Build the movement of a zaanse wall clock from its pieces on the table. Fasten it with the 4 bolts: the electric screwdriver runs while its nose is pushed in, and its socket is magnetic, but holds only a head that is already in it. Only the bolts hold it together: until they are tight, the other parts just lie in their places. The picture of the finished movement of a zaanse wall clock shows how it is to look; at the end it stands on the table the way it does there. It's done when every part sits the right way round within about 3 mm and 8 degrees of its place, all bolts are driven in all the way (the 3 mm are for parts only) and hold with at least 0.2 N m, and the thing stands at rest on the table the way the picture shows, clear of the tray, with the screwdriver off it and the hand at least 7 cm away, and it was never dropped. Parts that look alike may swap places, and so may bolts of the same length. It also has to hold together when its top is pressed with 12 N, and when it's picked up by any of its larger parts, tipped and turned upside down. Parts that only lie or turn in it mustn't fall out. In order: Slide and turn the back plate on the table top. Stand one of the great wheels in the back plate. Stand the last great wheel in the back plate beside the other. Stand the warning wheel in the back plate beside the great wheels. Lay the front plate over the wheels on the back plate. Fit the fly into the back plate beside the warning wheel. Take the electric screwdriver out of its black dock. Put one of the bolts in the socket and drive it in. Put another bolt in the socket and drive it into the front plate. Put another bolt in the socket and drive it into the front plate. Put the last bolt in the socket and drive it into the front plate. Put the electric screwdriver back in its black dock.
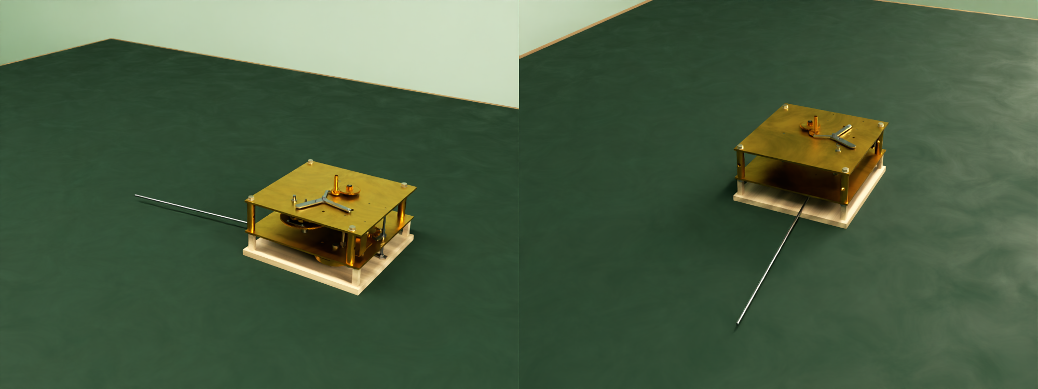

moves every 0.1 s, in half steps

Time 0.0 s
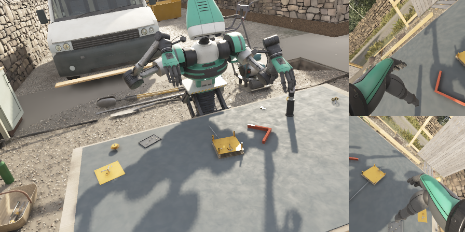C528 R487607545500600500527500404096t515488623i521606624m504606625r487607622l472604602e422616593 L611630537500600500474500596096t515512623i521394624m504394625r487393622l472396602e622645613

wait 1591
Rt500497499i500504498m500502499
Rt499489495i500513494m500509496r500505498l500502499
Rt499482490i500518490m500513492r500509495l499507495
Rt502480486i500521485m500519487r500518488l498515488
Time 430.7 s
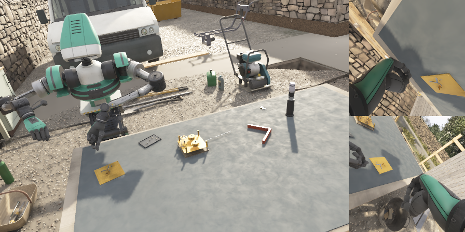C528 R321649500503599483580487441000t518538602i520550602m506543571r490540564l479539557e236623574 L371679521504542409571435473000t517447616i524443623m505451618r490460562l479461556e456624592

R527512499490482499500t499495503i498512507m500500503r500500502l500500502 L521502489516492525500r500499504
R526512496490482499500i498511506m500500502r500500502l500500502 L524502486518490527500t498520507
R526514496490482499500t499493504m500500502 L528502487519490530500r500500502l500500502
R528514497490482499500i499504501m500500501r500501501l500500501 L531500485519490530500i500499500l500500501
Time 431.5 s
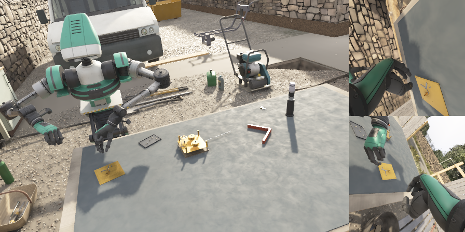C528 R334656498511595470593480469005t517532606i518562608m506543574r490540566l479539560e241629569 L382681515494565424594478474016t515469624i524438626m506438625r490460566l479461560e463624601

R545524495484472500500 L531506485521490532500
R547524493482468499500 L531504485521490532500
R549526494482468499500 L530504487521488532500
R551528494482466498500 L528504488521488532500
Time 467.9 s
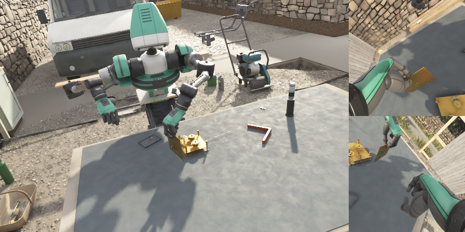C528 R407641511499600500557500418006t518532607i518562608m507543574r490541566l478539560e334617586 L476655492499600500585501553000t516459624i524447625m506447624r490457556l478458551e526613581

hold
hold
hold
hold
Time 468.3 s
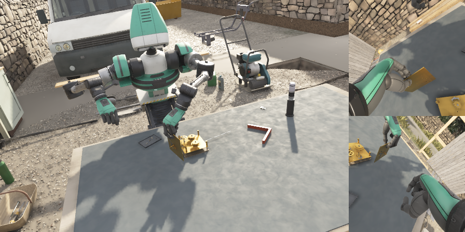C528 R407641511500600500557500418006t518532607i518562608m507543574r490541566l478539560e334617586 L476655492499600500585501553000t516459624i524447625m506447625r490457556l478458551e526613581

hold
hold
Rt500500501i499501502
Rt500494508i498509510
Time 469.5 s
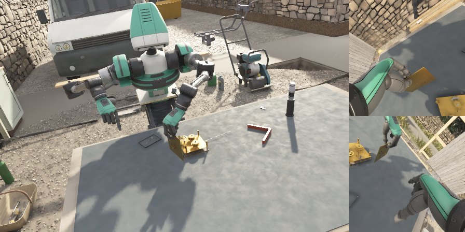C528 R407641511500600500557500418072t515488623i515606624m507543574r490541566l478539560e334617586 L476655492499600500585501553000t516459624i524447625m506447624r490457556l478458551e526613581

hold
hold
hold
Li498507497
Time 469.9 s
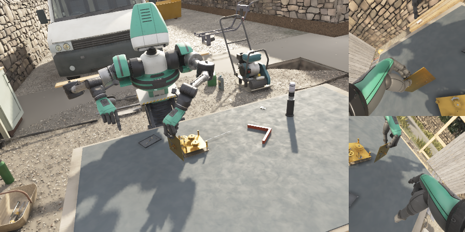C528 R407641511500600500557500418072t515488623i515606624m507543574r490541566l478539560e334617586 L476655492499600500585501553000t516459624i524447625m506447624r490457556l478458551e526613581

hold
hold
hold
hold
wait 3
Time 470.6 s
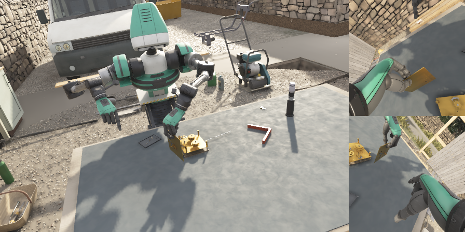C528 R407641511500600500557500418072t515488623i515606624m507543574r490541566l478539560e334617586 L476655492499600500585501553000t516459624i524447625m506447624r490457556l478458551e526613581

hold
Rt500503501i500497501
R505500503499498498500t500508502i500492502 L500494508500502500500
R513504507497496495500t500511501i500489501 L502490517500504500500
R519508513496492491500t500512500i500487500 L505484530500506502500
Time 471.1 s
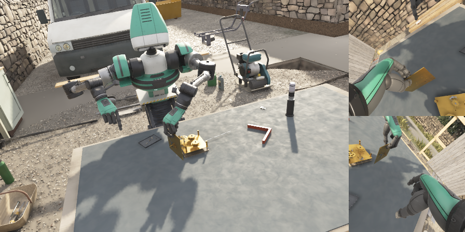C528 R408642511502600499559498419057t516498625i515595625m507543574r490541566l478539560e334617587 L476654494499600500586501551000t516459624i524447625m506447624r490457556l478458551e528613581

R527512517495488488500t500510500i500489500 L506478543500510502500
R530516520493484486500t500511500i500488500 L508470560499514504500
R532516520492484483500t500513500i500487500 L508464572499516504500
R528514519493486486500t500511500i500488500 L510464575499516504500
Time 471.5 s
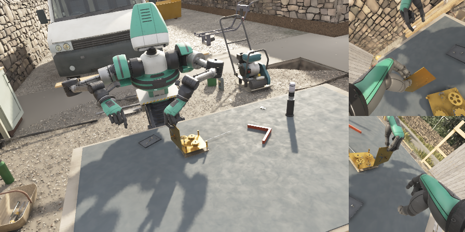C528 R415645515512599495566488426034t515512625i515579625m507543574r490541566l478539560e332615591 L478648506497600499590503543000t516459624i524447625m506447625r490457556l478458551e540614586

R527510517495488488500t500510500i500488500 L508470572499516504500e556496533
R521510514495490488500t500509500i500488500 L509482562499516504500
R518510511497490489500t499509500i500488500 L508494550500512502500
R516510508496492491500t500510500i500495500 L506508534501508502500
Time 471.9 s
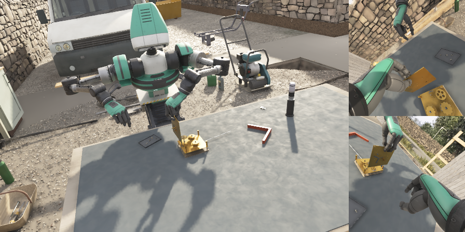C528 R420647517520598493571481432016t515523625i515564626m507543574r490541566l478539560e330613593 L479646518495600498594505534000t516459624i524447625m506447624r490457556l478458551e549614593

R518510509496492491500t500511500i500495500 L503516521
R520512511494490490500t500503499i500495499m500500499l500500499 L500520508
R521512514495488488500t500506498i501489498m500500497r500500498l501500498 L500520502
R523512514495488486500t501510497i502486496r500500497l501500497 L500516500
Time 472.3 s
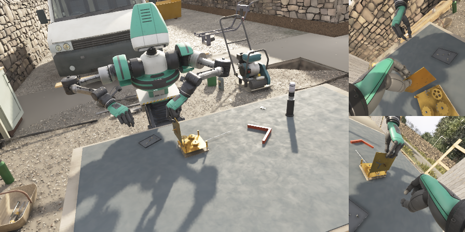C528 R424650519527596491574473438003t515532623i516556624m507543572r490541565l479539558e330613594 L479650520494600499594506534000t516459624i524447625m506447624r490457556l478458551e551617594

R529514518494486484500t501511497i502488496m500500497r500500497 L500508500500502500500
R536520521492482482500t501508498i501494498m500500497r500500497l501500497
R544524523489478479500m500500497r500500497
R551526525487476476500t499495502i498511503m500499503r500500502l499500503
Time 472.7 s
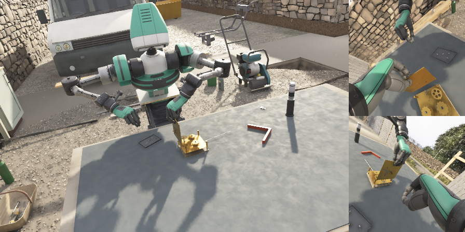C528 R432654524541591490577460450000t516538622i517550623m507543569r490540561l480539555e330614594 L479651519494600499594506533000t516459624i524447625m506447625r490457556l478458551e551618594

R553528528488474474500t499495502m499500505r500501504l499501504
R555528528488474472500l500500503
R553528528488474472500r500500502l500500501
R554530530488474474500
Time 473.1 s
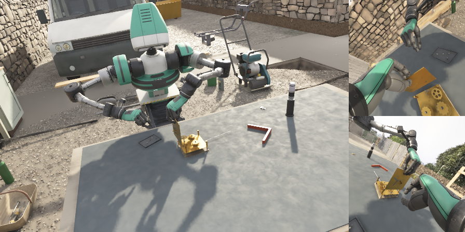C528 R444659530559580493575442468004t515533624i516560625m506544574r490541566l479539559e332623591 L479651519494600499594506533000t516459624i524447625m506447624r490457556l478458551e551618594

R554530530486474474500r500499501
R556530531487474472500
R556532533487474472500
R556532531486474474500e555592502
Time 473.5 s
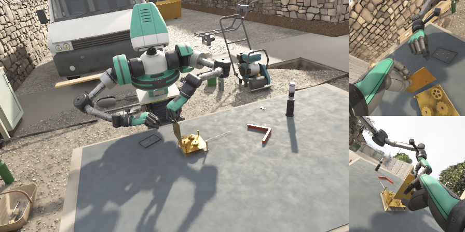C528 R456666536574567498566426487004t515533624i516560625m506544574r490540566l478539559e340643591 L479651519494600499594506533000t516459624i524447625m506447624r490457556l478458551e551617594

R556530531487474476500
R553530526489476479500
R548536522492480482500
R542536513493486486500
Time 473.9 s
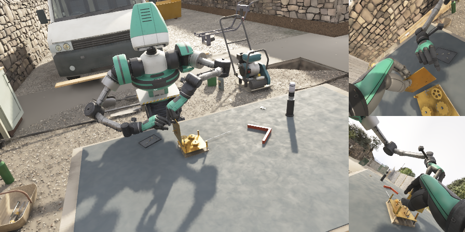C528 R467672541583555506555417502004t515533624i516560625m506544574r490540566l478539559e352659591 L479651519494600499594506533000t516459624i524447625m506447625r490457556l478458551e551617594

R535536507496490491500
R529534501
R521530499
R513522497
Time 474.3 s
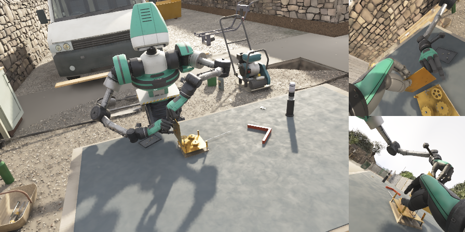C528 R472679542584553508553415505004t515533624i516560625m506544574r490540566l478539559e360665591 L479651519494600499594506533000t516459624i524447625m506447624r490457556l478458551e551617594

R508514500
R504506501498500500500 Lt501488496
hold
hold
hold
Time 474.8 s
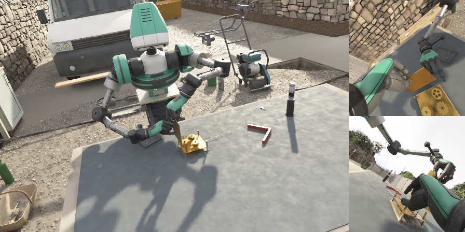C528 R473680542584553508553415505004t515533624i516560625m506544574r490540566l478539559e362666591 L479651519494600499594506533000t515459624i524447625m506447625r490457556l478458551e551617594

hold
hold
hold
hold
hold
hold
hold
Lt502488495
hold
hold
hold
hold
hold
R500498500
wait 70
L502500500500498500500
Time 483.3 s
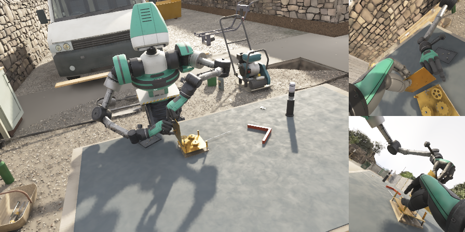C528 R473680541584553508553415505004t515533624i516560625m506544574r490540566l478539559e362666591 L479651519494600499594506533000t516459624i524447625m506447625r490457556l478458551e551617594

L502504499
L504510499500498500500
L506514500500498500500
L514512502500498502500
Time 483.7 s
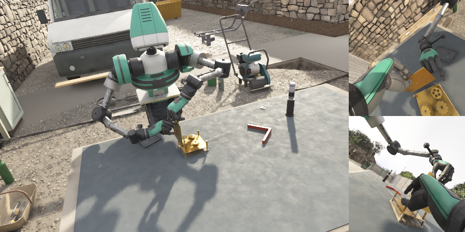C528 R473680541584553508553415505004t515533624i516560625m506544574r490540566l478539559e362666591 L480653519494600499594506534000t516459624i524447625m506447625r490457556l478458551e551618595

L521508505497498505500
L527502509496498509500
L530502512497500512500
L532502510497502512500
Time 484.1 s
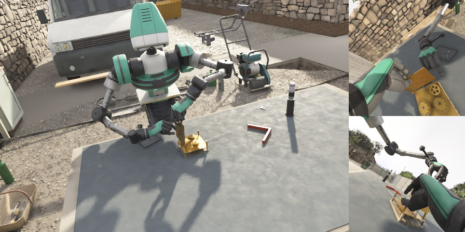C528 R473680541584553508553415505004t515533624i516560625m506544574r490540566l478539559e362666591 L485655520489599496593512535000t516459624i524447625m506447624r490457556l478458551e556621599

L532506510497502512500
L529504509497500512500
L527504509497500512500
L521502507500502508500i498506498
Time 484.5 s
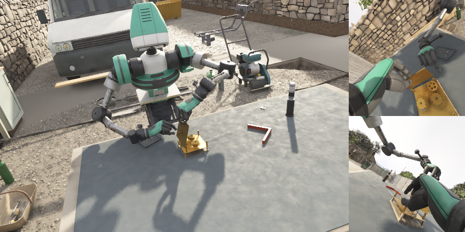C528 R473680541584553508553415505004t515533624i516560625m506544574r490540566l478539559e362666591 L491656522481598494592520534000t516459624i524447625m506447624r490457556l478458551e560625605

L515500506500502506500
hold
hold
hold
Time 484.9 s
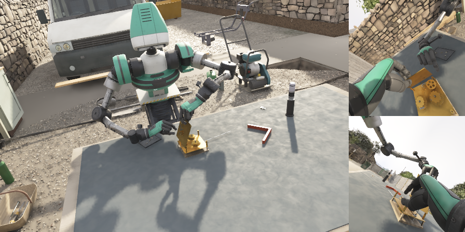C528 R473680541584553508553415505004t515533624i516560625m506544574r490540566l478539559e362666591 L492656523478597494591523533000t516459624i523447625m506447624r490457556l478458551e560626606

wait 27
Lt501488495
hold
hold
hold
hold
hold
hold
hold
hold
hold
hold
hold
hold
hold
hold
hold
hold
hold
hold
hold
hold
L502498500
L506500501498500501500
L513504505496500507500e511504515
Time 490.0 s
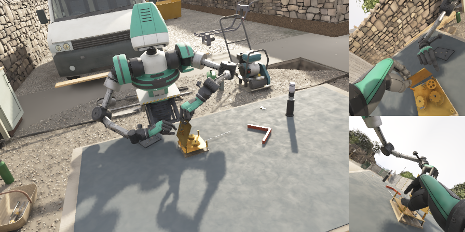C528 R473680541584553508553415505004t515533624i516560625m506544574r490540566l478539559e362666591 L493656523478597494591523533000t515459624i523447625m506447624r490457556l478458551e561626606

R504498499 L524512510496500516500
R509498496e502498490 L538522514494502525500
R514498493 L546528514490502531500
R515498491 L548534512490502532500
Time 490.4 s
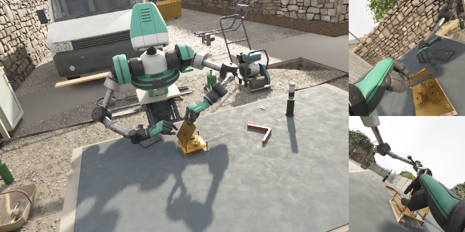C528 R475680541584553508553415505004t515533624i516560625m506544574r490540566l478539559e362666589 L499660525463592489587539531000t515460624i523447625m506447624r490457556l478458551e564632613

R515496491 L543536511490502532500
R512498493 L536540511489502534500
R509498496 L532542510489502534500
R505498497 L531544510489500536500e485544517
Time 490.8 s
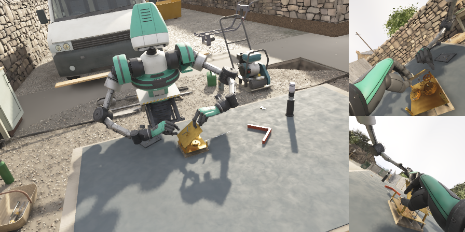C528 R477679539584553508553415505004t515533624i516560625m506544574r490540566l478539559e365666588 L506668527442579483575561526000t515461624i523447625m506447624r490457556l478458551e563641620

R502500499 L525544506489500536500i499505498
L521544505489500534500e467554502
L516540504491500529500m500505498
L509530504493500521500e468540496
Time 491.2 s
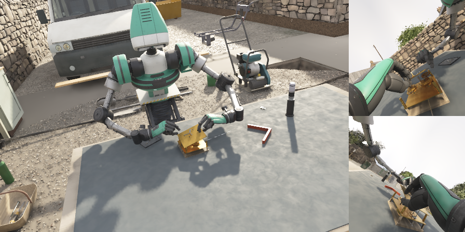C528 R478680539584553508553415505004t515533624i516560625m506544574r490540566l478539559e365666588 L510676527424561477558579521000t515461624i523447625m507447624r490457556l478458551e558652621

L503516503t501486495
L501506502499500504500
hold
hold
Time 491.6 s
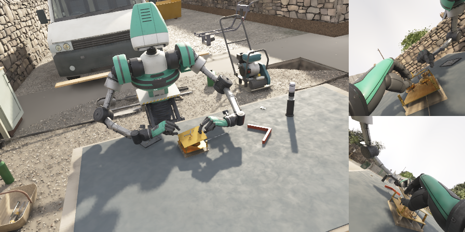C528 R478679539584553508553415505004t515533624i516560625m506544574r490540566l478539559e365666588 L511678528421556475553583519000t515461624i523447625m507447624r490457556l478458551e555654621

hold
hold
hold
hold
hold
hold
hold
hold
Li499504498
hold
hold
hold
hold
hold
hold
hold
hold
Lt501485495
Li500504499
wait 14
Lt502485494
hold
hold
hold
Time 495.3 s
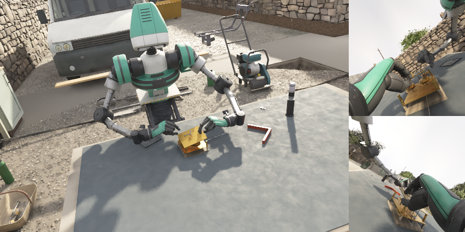C528 R478679539584553508553415505004t515533624i516560625m506544574r490540566l478539559e365666588 L511678528421556475553583519000t516461624i524447625m507447625r490457556l478458551e555654621

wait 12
R500500498 L500500502500502498500e498506501
R501500494 L497500503
R502500490
R502498490500502500500 L500498500
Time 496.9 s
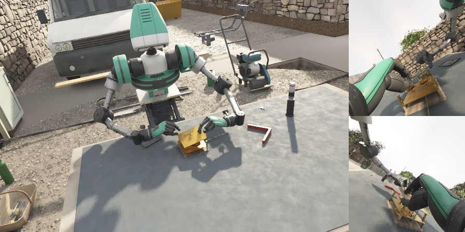C528 R478680538584553508553415505004t515533624i516560625m506544574r490540566l478539559e366667587 L510678528421557476554582519000t516461624i524447625m507447624r490457556l478458551e555655621

R502498492
hold
R500498498
hold
L498500501
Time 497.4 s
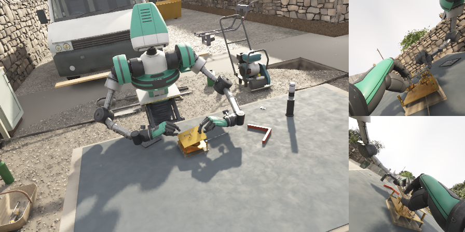C528 R478679537584553507553415505004t516533624i516560625m506544574r490540566l478539559e366667587 L510678528421557476554582519000t516461624i524447625m507447624r490457556l478458551e555655621

Le493506502
Rt499501500
L498500500
L498500500
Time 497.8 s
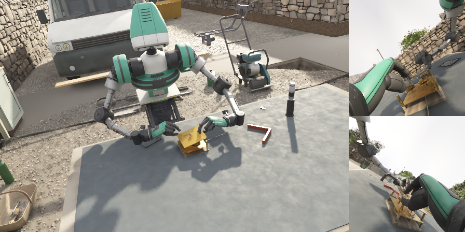C528 R478679537585553507553415505004t515533624i516560625m506544574r490540566l478539559e366666587 L510678528421557476554582519000t516461624i524447625m507447624r490457556l478458551e554656621

L498500500
L498500500m499505498
L496500499
Rt499500500
hold
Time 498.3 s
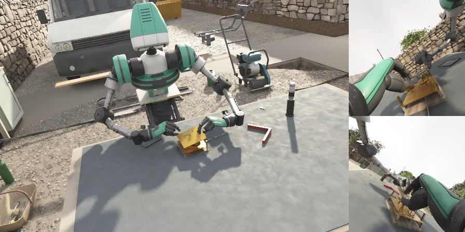C528 R478679537585553507553415505003t515534624i516560625m506544574r490540566l478539559e366666587 L509678528421557476554582519000t516461624i524447625m507447625r490457556l478458551e553656621

hold
L498500500
Lt501485494
hold
hold
hold
L498500501
hold
hold
hold
Rt500499500
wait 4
Rt500501500
hold
hold
hold
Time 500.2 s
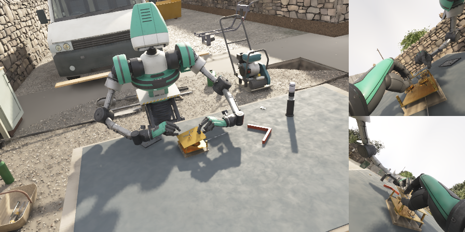C528 R478679537585553507553415505004t515533624i516560625m506544574r490540566l478539559e366666587 L509678528421557476554582519000t516461624i524447625m506446624r490457556l478458551e553656621

hold
Rt500499500
hold
hold
Li499503499
Lt500484494
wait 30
Lm499504498
hold
L498502500500500500500t503472487i498510496m499510495r499500501l500501501
L500508500499500504500t506460475i496517491m499517490
L500512500498500508500t507456471i495519490m498520488e481516495
L502516500496500509500t506458473i496518491m499519489r500500499
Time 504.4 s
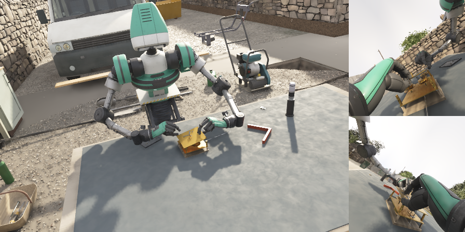C528 R478679537585553507553415505004t515533624i516560625m506544574r490540566l478539559e366666587 L509679528419554475551584518000t515459623i522448625m506446624r490457557l478459552e552658621

L500516502t503478490i499509496m500510495r500500499
Lt501500500i500500501m500501500r501500500
L498504500500500498500t500501500i500499500m500499500r500500501
L498502500t499500500i500499500
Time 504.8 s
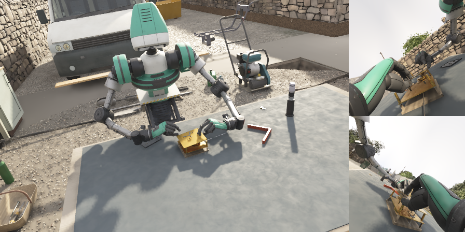C528 R478679537584553507553415505004t515533624i516560625m506544574r490540566l478539559e366666587 L509681528418551474548586516001t516463624i524447626m506446624r490457557l478459552e550659620

Lt500499499m500498500r499500500
Lt500497499m500499500
Lt500499499i499498500m500499500
L500500500t500498499i499499500
R498500501 L500504500t500500499i500497500m500498500
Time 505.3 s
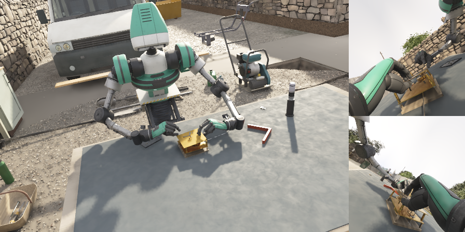C528 R478679537585553507553415505004t515533624i516560625m506544574r490540566l478539559e366666587 L509681528418551475549586516004t515464624i523445625m506444624r489457557l478459552e550659620

R493502502500498498500 L500506500t500499499i500499500m500499500
R485504500501496494500 L502504500t500503500i500495500m500496501r500500502l500500501
R477510494501496490500 L502504500t500502500i500497500m500498501r500500503
R478512482501496488500 L500504500t500505500i501495500m500496501r500500504l501502505
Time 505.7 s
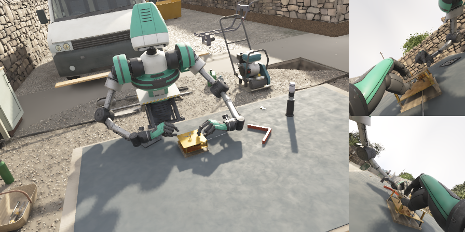C528 R476680536586550509549413505004t515533624i516560625m506544574r490540566l478539559e367667588 L509682528418551475548586516011t515467624i523441625m506441625r489458559l478459552e549660620

R487512468501496490500 L500502500t500504500m500497500r501502505l501502505
R500510459 Lt500502501m500497500r500501503l500500503
R511510457500498498500 Lr500500502l500500503
R513506466 Lr500500502
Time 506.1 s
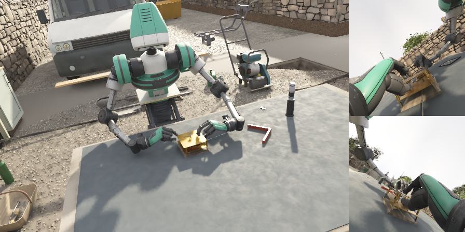C528 R475682529588545511545411506004t515533624i516560625m506544574r490540566l478539559e374668584 L509683528418551475549586516017t515470624i524438625m506438625r490459563l478460557e549660620

R510502478 Lt500499500l501501502
R505500489
Lr500501501
hold
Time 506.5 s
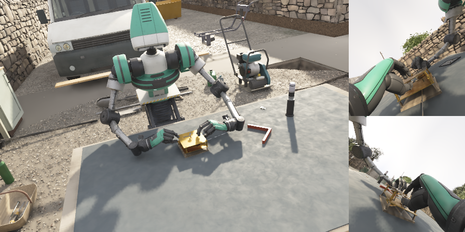C528 R476683526588545511545411506004t515533624i516560625m506544574r490540566l478539559e377668582 L509683528418551475549586516016t515469624i524438625m506438625r490460566l479461559e549660620

hold
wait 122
L502500500
L506500501
L514498503
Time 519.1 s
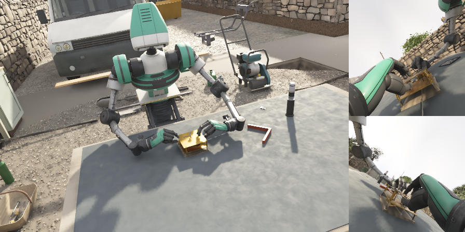C528 R476683526588545511545411506004t515533624i516560625m506544574r490540566l478539559e377668582 L510683528418551475549586516016t515469624i524438625m506438625r490460566l479461559e549660620

L517492506
L518480511500498500500
L513468514500494500500
L506456516500490500500e517510546
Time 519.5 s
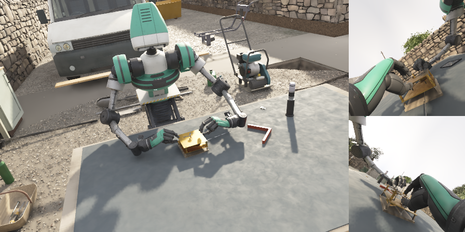C528 R476683526588545511545411506004t515533624i516560625m506544574r490540566l478539559e377668582 L513678530419551472548586518016t515469624i524438625m506438625r490460566l479461559e552659623

L498450518500486502500t500499500i500501500m500501500
L489448518500478502500
L483456518498472501500t500497500
L476470521498468501500t501491498i499503499m500503499r500500499l500500499
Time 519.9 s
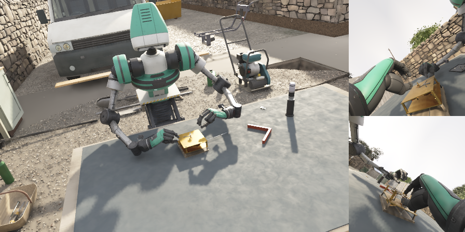C528 R476683526588545511545411506004t515533624i516560625m506544574r490540566l478539559e377668582 L511669533424551459545586525013t515467624i524439625m506439625r490460566l479461559e555661636

L474482522498466501500t501487496i499506498m500506498r500500497l501500497
L474490522498464501500t500502500i500500501m500501500r500500501l500500501e482526580
L476494523497462503500i501498501m500498501
L476498523497462503500r500500502l500500502
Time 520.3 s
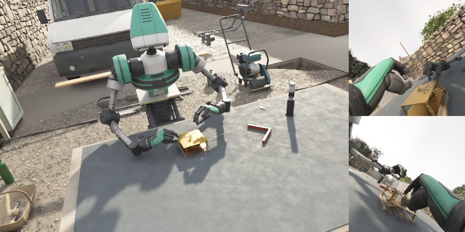C528 R476683526588545511545411506004t515533624i516560625m506544574r490540566l478539559e377668582 L506667537437549440536587534010t515465624i524440625m506440625r490460566l479461560e553665653

L474500522498462501500
L474500520498462501500
L474500520498462501500
L474500520496462501500
